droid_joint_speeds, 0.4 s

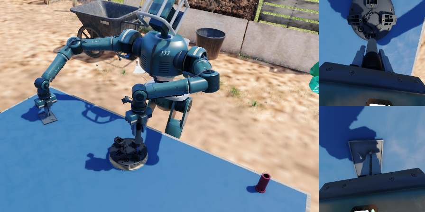R joints 85 60 -118 64 -77 60 103, 479 -506 15, 0 0 -100, -98 21 0, 3. L joints 105 31 -108 88 -76 81 -60, 507 145 209, 0 0 -100, -91 41 0, 35. Torso joints 376. Base. Camera 1268 615 980, -74 -36 -57, -48 87 7

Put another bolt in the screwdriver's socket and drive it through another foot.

[0.14, 0.09, 0.01, 0.14, -0.06, 0.11, 0.04, 1.00, 0.05, 0.01, 0.03, 0.01, 0.03, 0.05, 0.00, 1.00, 0.000, 0.000, 0.000, 0.000]
